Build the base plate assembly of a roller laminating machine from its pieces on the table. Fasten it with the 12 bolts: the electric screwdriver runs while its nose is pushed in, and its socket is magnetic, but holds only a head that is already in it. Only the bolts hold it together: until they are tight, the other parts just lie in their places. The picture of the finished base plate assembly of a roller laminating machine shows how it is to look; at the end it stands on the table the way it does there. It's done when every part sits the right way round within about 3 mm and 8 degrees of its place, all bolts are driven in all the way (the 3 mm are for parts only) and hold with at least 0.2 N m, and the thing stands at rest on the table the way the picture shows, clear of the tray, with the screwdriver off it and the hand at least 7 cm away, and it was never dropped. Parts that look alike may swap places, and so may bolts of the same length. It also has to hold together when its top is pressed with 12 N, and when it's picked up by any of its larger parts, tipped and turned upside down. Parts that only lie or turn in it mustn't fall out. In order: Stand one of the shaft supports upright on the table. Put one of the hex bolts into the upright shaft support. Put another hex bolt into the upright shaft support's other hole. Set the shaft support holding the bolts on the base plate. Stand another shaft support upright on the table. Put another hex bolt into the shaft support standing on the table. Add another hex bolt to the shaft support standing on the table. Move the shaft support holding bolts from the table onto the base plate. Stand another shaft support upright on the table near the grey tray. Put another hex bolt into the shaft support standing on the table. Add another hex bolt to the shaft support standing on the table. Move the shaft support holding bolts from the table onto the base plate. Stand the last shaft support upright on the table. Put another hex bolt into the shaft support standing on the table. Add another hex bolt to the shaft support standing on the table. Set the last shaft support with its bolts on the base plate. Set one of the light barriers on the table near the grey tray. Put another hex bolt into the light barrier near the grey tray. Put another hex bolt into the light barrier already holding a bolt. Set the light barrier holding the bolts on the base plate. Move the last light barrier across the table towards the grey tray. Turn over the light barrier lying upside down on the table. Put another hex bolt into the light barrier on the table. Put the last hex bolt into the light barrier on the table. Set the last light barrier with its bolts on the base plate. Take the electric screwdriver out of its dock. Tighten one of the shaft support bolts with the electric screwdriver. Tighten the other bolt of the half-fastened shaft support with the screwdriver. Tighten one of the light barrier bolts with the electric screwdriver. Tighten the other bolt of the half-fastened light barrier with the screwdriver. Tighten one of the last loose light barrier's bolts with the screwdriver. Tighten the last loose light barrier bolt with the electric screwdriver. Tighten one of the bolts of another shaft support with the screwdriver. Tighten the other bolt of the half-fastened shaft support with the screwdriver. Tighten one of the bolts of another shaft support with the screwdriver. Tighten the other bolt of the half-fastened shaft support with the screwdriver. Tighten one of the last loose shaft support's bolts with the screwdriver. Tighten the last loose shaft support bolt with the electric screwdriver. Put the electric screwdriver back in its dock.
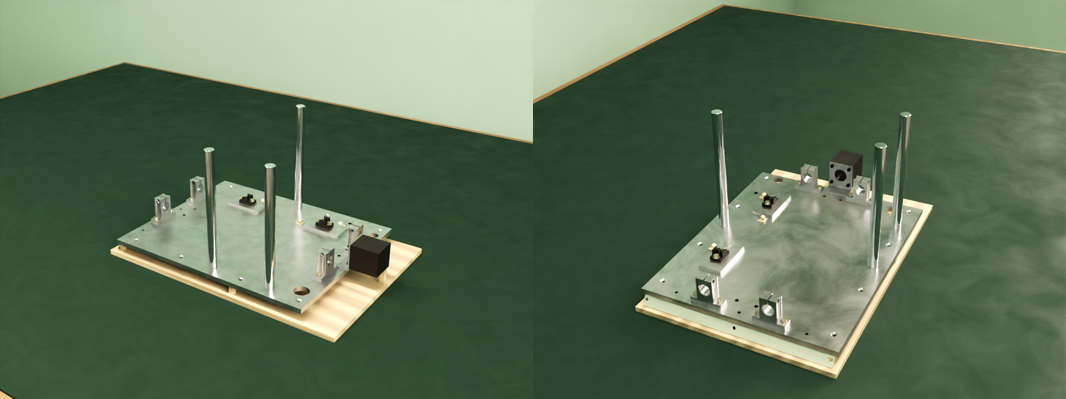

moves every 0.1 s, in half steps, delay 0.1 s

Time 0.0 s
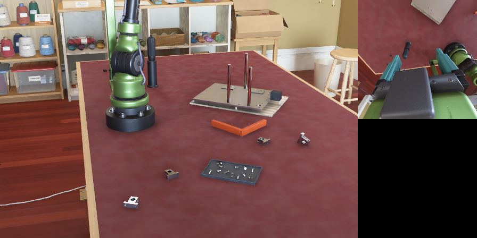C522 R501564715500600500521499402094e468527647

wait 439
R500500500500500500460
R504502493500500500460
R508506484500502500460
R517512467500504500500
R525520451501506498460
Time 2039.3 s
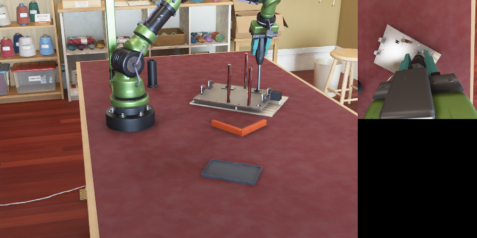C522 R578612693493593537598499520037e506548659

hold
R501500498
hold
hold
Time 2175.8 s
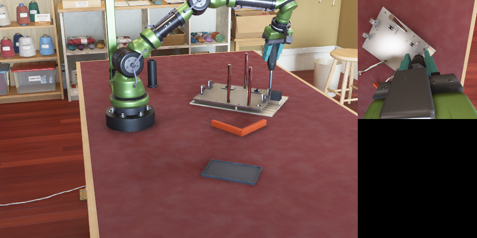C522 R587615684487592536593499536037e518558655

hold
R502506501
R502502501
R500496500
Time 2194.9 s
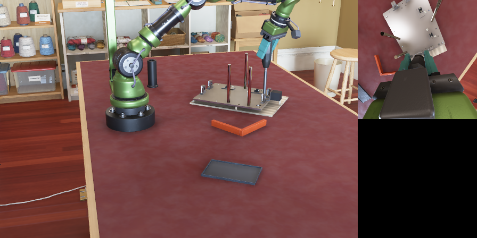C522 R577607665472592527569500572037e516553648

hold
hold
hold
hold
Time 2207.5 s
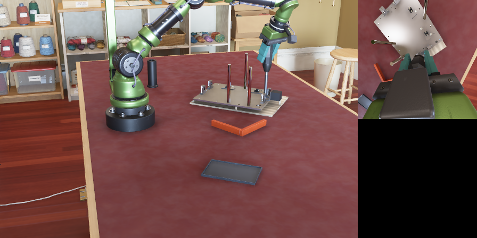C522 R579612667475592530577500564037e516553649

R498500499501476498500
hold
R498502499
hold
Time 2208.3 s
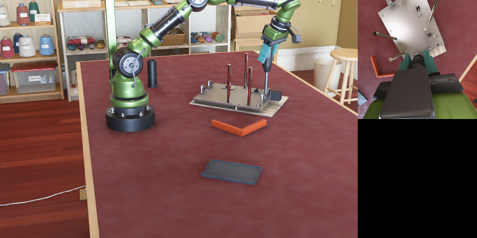C522 R579612667473592527569499572037e517555649

R502500501
hold
R499498502
R497500500
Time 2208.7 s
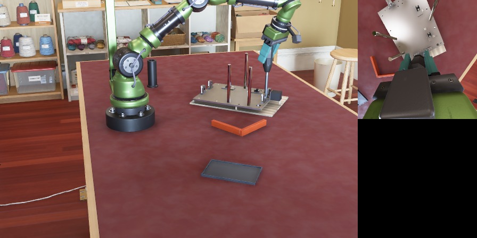C522 R579612667473592527569499572037e517555649

R496500499
hold
R498500499
R498498499
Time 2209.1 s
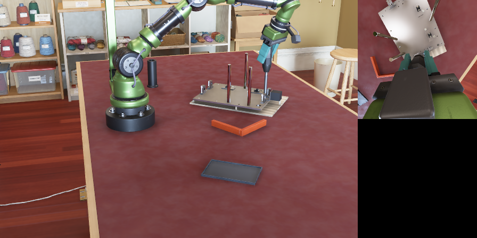C522 R578612667473592527569499572037e516554649

hold
R500500500
hold
hold
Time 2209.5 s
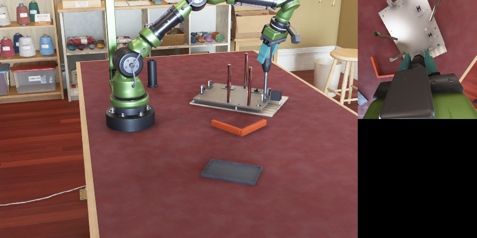C522 R578612667472592527569499572037e516554649

hold
R502500501
R502500501500500500500
hold
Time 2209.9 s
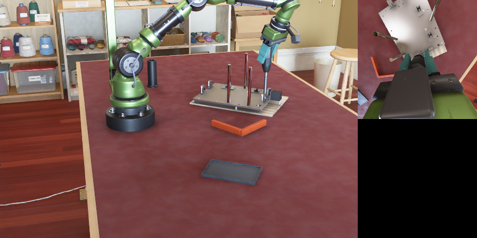C522 R578612667472592527569500572037e517554649

hold
hold
hold
hold
hold
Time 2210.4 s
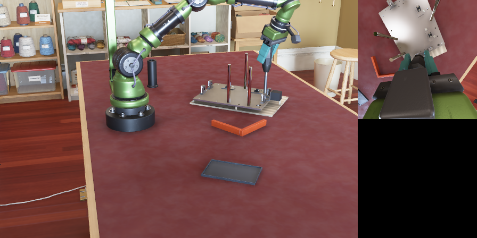C522 R578612667472592527569500572037e517554649

hold
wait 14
R502496501
R502490501
R501484498
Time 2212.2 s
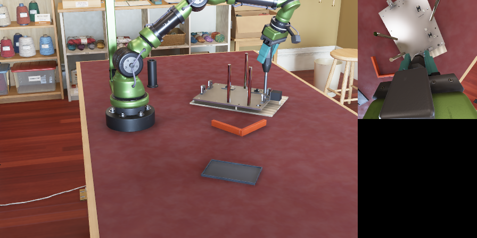C522 R578611667472592527569500572037e517554649

R498482499
R499482502
R498482506
R498482506
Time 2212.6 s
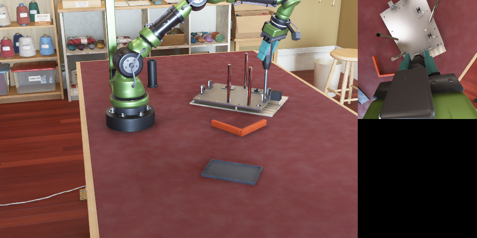C522 R578608667472592527570500572037e516554649

R498482506
R497486503
hold
hold
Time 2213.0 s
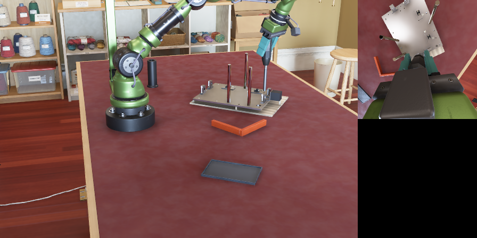C522 R578606668472592527569499572037e516553648

hold
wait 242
R501500498
R503502497
R502504494
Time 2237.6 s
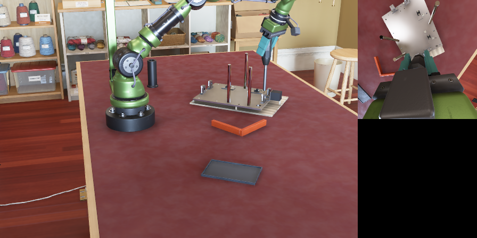C522 R578606668472592527569500572037e516553648

R504508493
R505514494
R503518497
R500518497
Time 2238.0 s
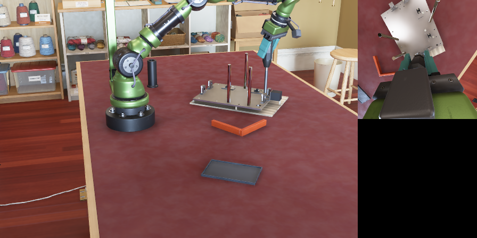C522 R579609667472592527570500572037e517554648

R497514497
R497508497
hold
R501500498
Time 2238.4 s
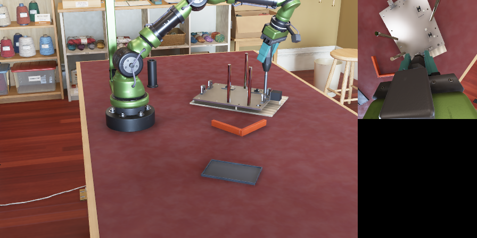C522 R578611667472592527569499572037e516554649

R501502498
hold
hold
R498500499
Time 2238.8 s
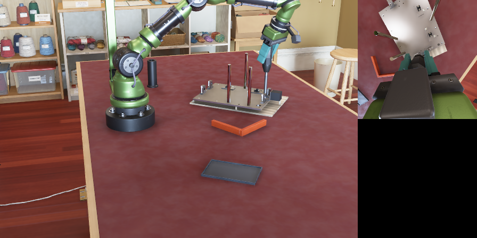C522 R578612666472592527569499572037e517554649

hold
hold
R501498498
hold
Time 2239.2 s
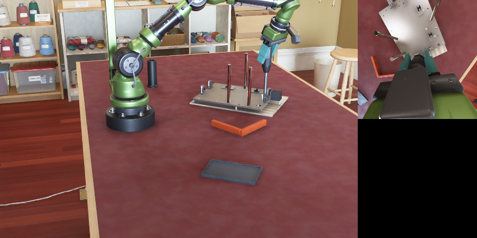C522 R578612666472592527569499572037e516554649

R500500503
hold
R499500504
hold
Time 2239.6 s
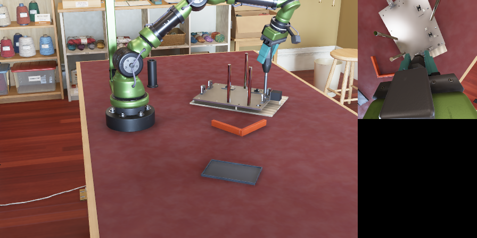C522 R578612667472592527569500572037e516554649

hold
R499500502
hold
hold
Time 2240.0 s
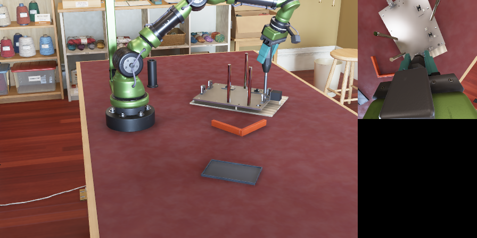C522 R578612667473592527569500572037e516554650

hold
R500500503
hold
hold
R500502500
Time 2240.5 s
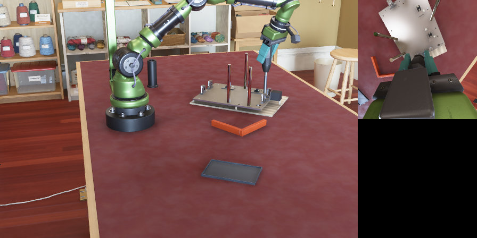C522 R578612667472592527569500572037e516554650

hold
hold
hold
hold
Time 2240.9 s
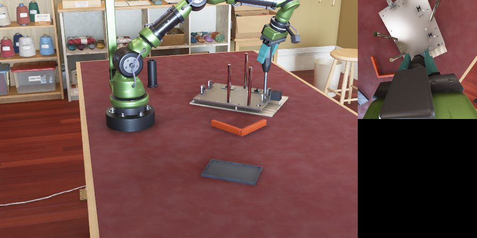C522 R578612667472592527569500572037e516554650

hold
hold
hold
hold
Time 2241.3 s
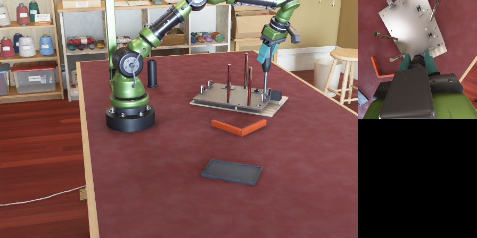C522 R578612667472592527569500572037e516554650

hold
hold
hold
hold
hold
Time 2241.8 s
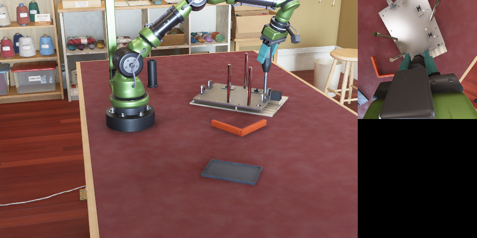C522 R578612667472592527569500572037e516554650

hold
hold
hold
hold
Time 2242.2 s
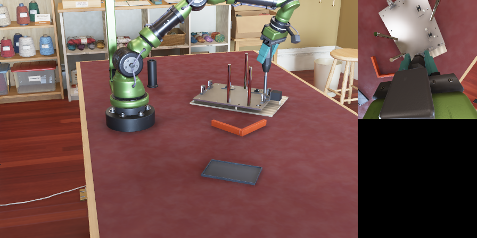C522 R578612667472592527569500572037e516554650

hold
hold
hold
hold
R500500500
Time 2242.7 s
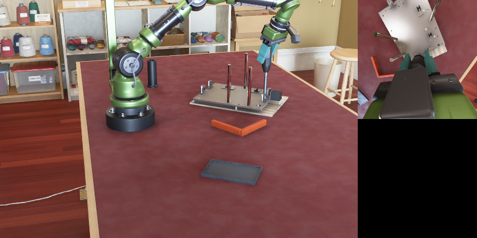C522 R578612667472592527569500572037e516554650

R500498500
R502496501500510500500
R504496501500524500500
R504496501500534500500
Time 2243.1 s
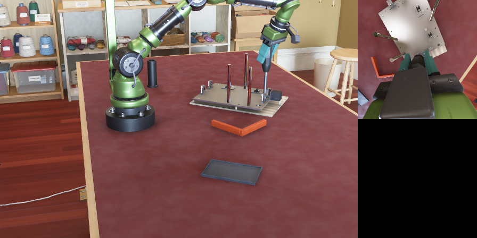C522 R578612667474592528573500568037e515553650

R504496501500538500500
R504498501500538500500
R503498500500538500500
R503498500500528500500
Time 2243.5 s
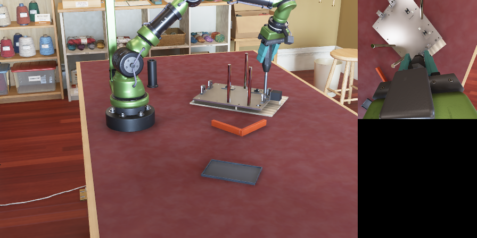C522 R579612668484592535591500543037e511549651

R503498500
R500500500
R498500499
hold
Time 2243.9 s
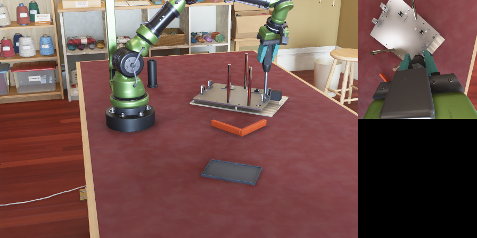C522 R579612667486592536593500538037e511548651

hold
R501498498
hold
hold
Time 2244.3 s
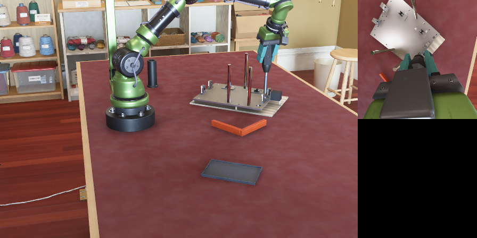C522 R579612667486592536593500538037e511548651

R500498503
hold
R499500502
R497500500
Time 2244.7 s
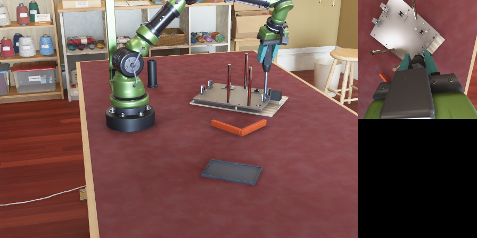C522 R579612668486592536593500538037e511549651

hold
hold
hold
R499500502
hold
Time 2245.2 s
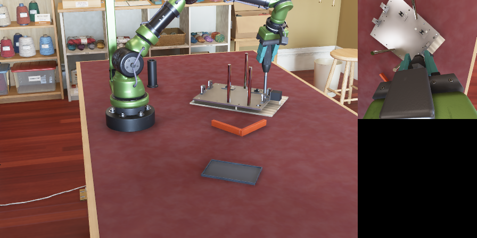C522 R579612668486592536593500538037e510548651

hold
hold
hold
R500502500
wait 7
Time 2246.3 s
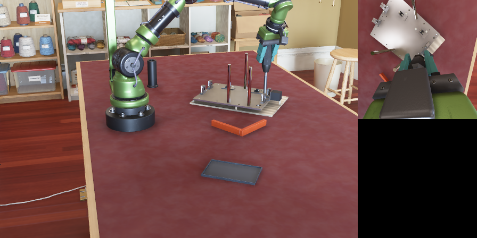C522 R579612668486592536593500538037e510548651

hold
hold
hold
hold
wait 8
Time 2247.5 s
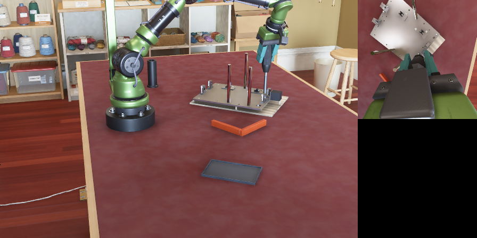C522 R579612668486592536593500538037e510548651

hold
hold
hold
R500500500
R500496500
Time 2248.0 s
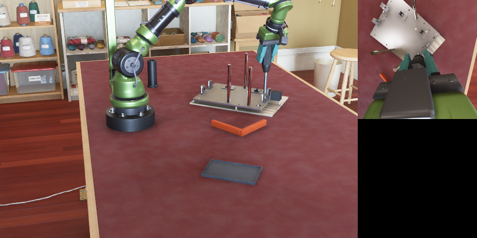C522 R579612668486592536593500538037e510548651

R498496499500488500500
R497496497500472500500
R495498496500464500500
R497498495500464500500
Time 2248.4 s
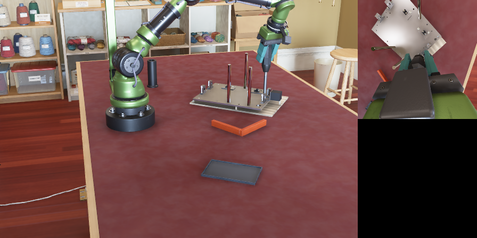C522 R578612667480592533585500553037e513550650

R497498495500464500500
R497498495500464500500
R498498496500474500500
R498500499
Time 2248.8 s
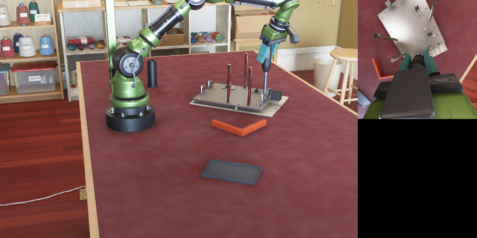C522 R578612666472592527570500572037e516554649

hold
hold
hold
R500498497
R501500498
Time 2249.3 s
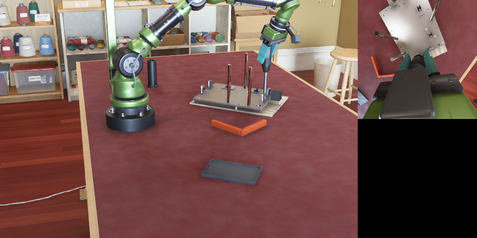C522 R578612666472592527569499572037e516554649

hold
R502500501
R500498503
hold
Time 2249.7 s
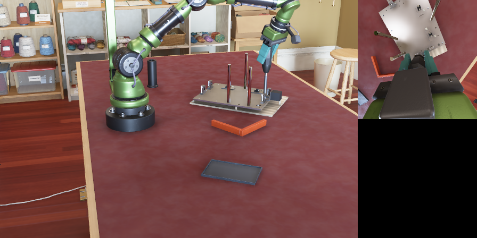C522 R578612666472592527570500572037e516554649

R499498502
R499498502
R500498503
hold
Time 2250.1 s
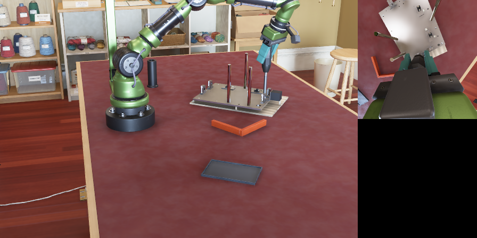C522 R578612667472592527570500572037e516554649

R502500501
R502500501
R502500501
hold
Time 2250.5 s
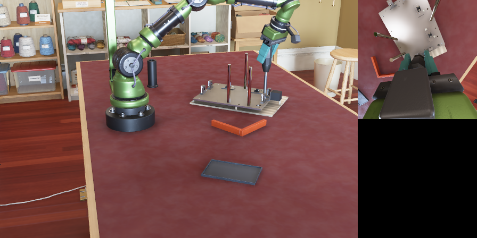C522 R578612667472592527569500572037e517554649

R501500498
hold
R500502500
R500502500
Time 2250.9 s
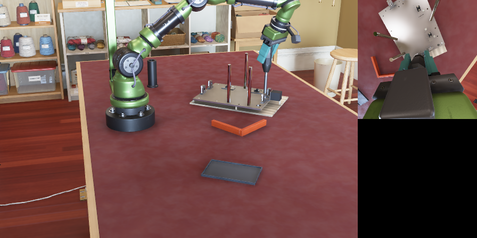C522 R578612667472592527570500572037e517554649

hold
hold
hold
hold
hold
